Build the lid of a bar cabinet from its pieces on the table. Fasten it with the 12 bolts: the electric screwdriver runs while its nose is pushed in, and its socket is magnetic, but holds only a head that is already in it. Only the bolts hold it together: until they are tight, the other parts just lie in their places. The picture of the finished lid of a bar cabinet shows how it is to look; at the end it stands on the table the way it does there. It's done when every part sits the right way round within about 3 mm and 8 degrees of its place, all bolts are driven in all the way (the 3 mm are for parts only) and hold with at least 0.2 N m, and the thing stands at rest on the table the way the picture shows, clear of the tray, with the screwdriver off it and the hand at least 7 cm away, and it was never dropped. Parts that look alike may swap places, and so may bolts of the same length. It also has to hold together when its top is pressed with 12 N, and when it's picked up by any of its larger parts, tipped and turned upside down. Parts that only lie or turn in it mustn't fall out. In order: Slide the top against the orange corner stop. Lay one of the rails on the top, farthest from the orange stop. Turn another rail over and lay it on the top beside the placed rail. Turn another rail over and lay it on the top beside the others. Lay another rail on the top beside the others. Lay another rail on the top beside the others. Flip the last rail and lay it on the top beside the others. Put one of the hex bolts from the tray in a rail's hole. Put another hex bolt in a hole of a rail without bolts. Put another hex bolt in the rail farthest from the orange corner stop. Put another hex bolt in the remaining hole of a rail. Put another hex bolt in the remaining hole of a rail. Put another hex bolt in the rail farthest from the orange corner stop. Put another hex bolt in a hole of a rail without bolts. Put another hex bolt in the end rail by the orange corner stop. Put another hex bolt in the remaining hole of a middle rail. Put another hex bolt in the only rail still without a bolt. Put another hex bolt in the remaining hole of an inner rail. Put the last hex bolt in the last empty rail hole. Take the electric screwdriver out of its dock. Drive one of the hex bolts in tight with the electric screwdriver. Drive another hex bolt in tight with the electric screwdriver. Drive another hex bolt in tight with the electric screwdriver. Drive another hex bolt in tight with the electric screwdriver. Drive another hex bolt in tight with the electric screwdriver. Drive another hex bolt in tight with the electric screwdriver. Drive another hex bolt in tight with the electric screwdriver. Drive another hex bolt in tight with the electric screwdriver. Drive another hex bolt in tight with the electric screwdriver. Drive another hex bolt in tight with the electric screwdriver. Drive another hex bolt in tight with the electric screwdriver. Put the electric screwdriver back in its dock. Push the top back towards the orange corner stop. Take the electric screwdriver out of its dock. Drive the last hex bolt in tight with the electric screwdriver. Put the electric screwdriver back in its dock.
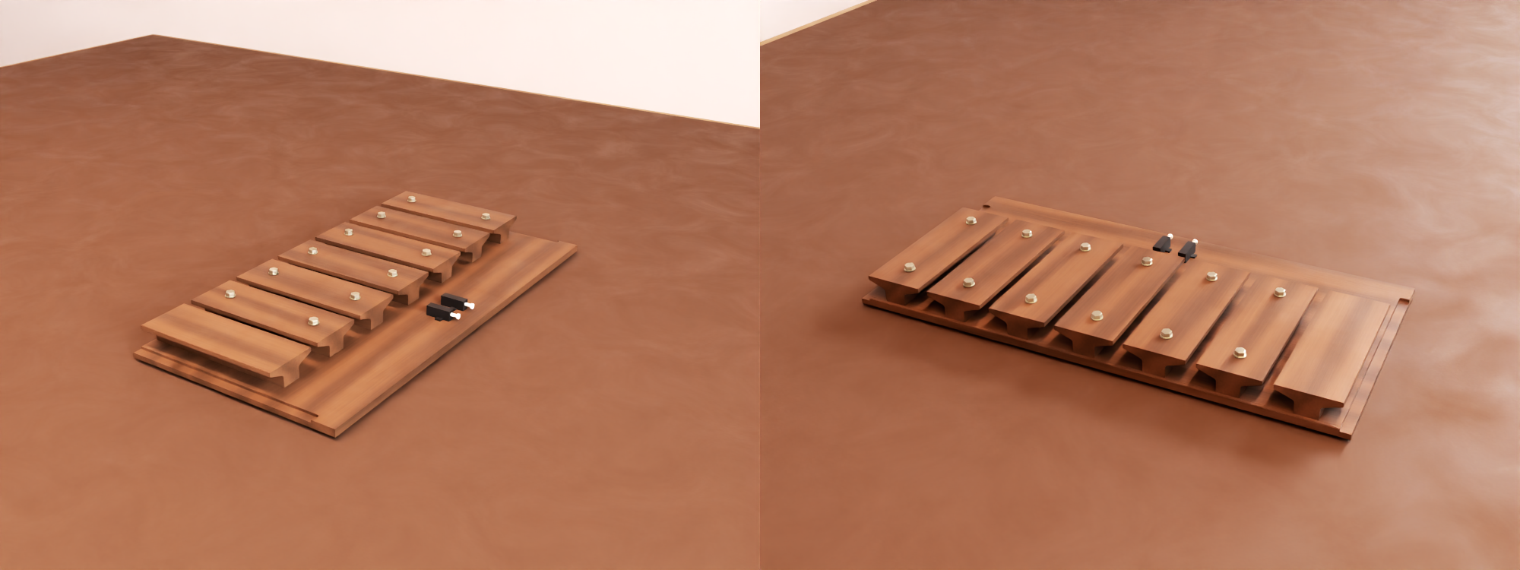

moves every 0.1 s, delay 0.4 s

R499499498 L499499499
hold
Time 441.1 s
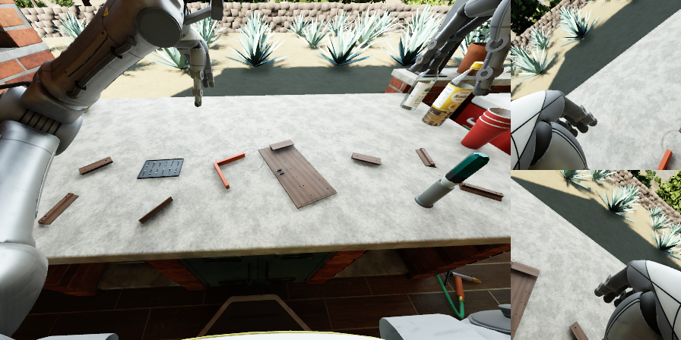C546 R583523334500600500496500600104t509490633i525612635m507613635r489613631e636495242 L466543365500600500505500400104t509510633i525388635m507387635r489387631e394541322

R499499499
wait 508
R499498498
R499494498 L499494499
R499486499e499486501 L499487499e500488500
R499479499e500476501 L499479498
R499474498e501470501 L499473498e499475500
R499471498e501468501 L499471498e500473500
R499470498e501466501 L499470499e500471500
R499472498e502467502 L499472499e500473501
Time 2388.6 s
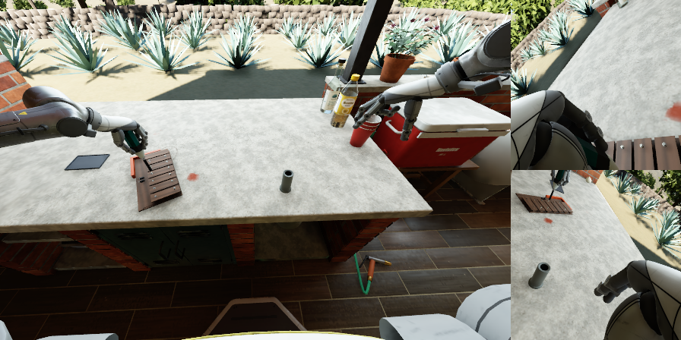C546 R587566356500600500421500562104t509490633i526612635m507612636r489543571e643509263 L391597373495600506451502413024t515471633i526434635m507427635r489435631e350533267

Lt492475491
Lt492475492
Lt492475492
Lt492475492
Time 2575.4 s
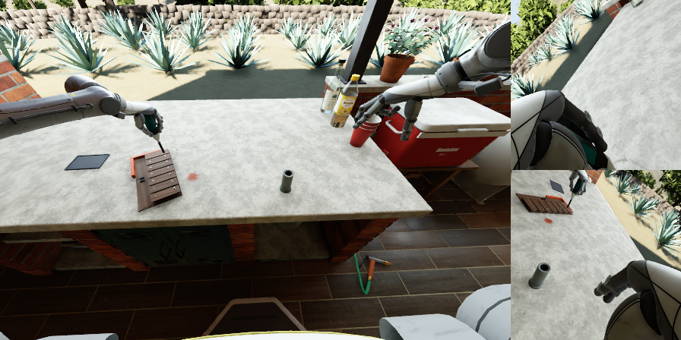C546 R587566356500600500421500561104t509490633i526612635m507612636r489543571e643509262 L396597399495599511451507413023t516468633i525433635m507425636r488435631e360537289

Lt504475491
Lt504475491
Lt504475491
Lt504475491
Lt504475491
Lt504475491
Lt504475491
Lt504475491
Lt504475491
Lt504475491
Lt504475491
Lt504475491
Lt504475491
Lt504475491
Lt504475491
Lt504475491
Lt504475491
Lt504475491
Lt504475491
Lt504475491
Lt504475491
Lt504475491
Lt504475491
Lt504475491
Lt504475491
Lt504475491m499516494
Lt504475491
Lt504475491
Lt504475491
Lt504475491
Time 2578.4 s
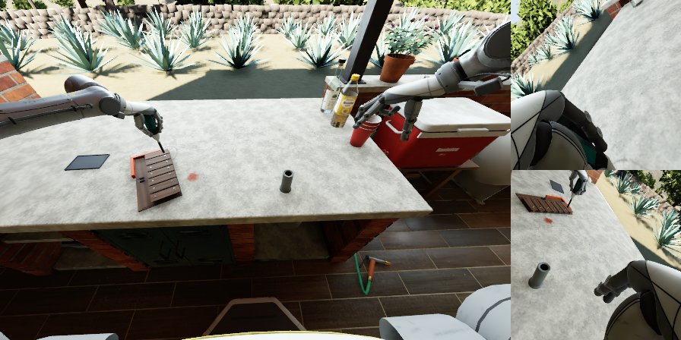C546 R587566356500600500421500562104t509490633i526612635m507612636r489543571e643509262 L396597399495599510451507413023t516468633i525433635m506425636r488435631e359537288

Lt504475491
Lt504475491
Lt504475491
Lt504475491
Lt504475491
Lt503475491
Lt503475491
Lt503475491
Lt503475491
Lt503475491
Lt503475491
Lt503475491
Lt503475491
Lt503475491
Lt503475491
Lt503475491
Lt503475491
Lt503475491
Lt503475491
Lt503475491
Lt503475491
Lt503475491
Lt503475491
Lt503475491
Lt503475491
Lt503475491
Lt503475491
Lt503475491
Lt503475491
Lt503475491
Lt503475491
Lt503475491
Lt503475491
Lt503475491
Lt502475491
Lt502475491
Lt502475491
Lt502475491m501516494
Lt502475491
Lt502475491
Lt502475491
Lt502475491
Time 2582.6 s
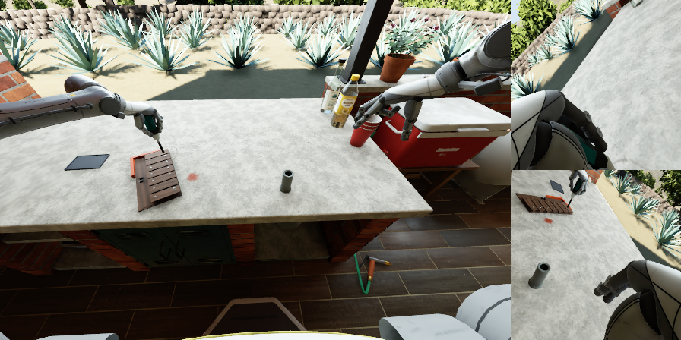C546 R587566356500600500421500562104t509490633i526612635m507612636r489543571e643509262 L396597399495599510451507413022t516468633i525433635m506425636r488435631e359537288

Lt502475491
Lt502475491
Lt502475491
Lt503475491
Lt503475491
Lt503475491
Lt503475491
Lt503475491m499516494
Lt503475491
Lt503475491
Lt503475491
Lt503475491
Lt503475491
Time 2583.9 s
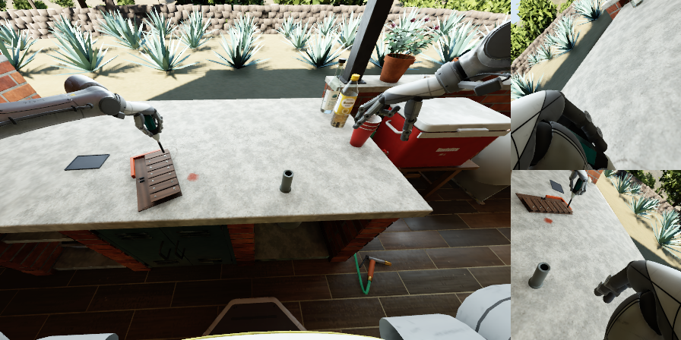C546 R587566356500600500421500562104t509490633i526612635m507612636r489543571e643509262 L396597399495599510451507413023t516468633i525433635m507425636r488435631e359537288

Lt503475491
Lt503475491
Lt503475491
Lt503475491
Lt503475491
Lt503475491
Lt503475491
Lt502475491
Lt502475491
Lt502475491
Lt502475491
Lt502475491
Lt502475491
Lt502475491
Lt502475491
Lt502475491
Lt502475491
Lt502475491
Lt502475491
Lt502475491
Lt502475491
Lt502475491
Lt502475491
Lt502475491
Lt502475491
Lt502475491
Lt502475491
Lt502475491
Lt502475491
Lt502475491
Lt502475491
Lt502475491
Lt502475491
Lt502475491
L501499496500501499500t502475491
L501501495499501498500t502475491
L501501496t502475491
L501500497t502475491
L501500497500500499500t502475491
L500500497t502475491
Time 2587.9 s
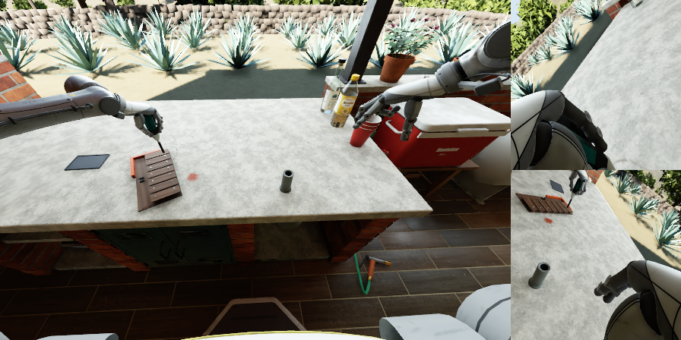C546 R587566356500600500421500562104t509490633i526612635m507612636r489543571e643509262 L396597399496599510451507413023t516468633i525433635m506425636r488435631e359537288

Lt502475491
L501498498499500500500t502475491r500504498
Lt502475491
Lt502475491
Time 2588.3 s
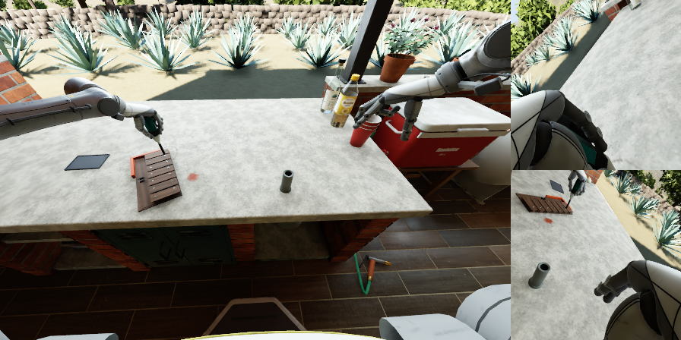C546 R587566356500600500421500562104t509490633i526612635m507612636r489543571e643509262 L396598398498600509451507413023t516468633i525433635m506425636r488435631e359538288

L500498499t502475491r501503499
Lt502475491
Lt502475491
Lt502475491
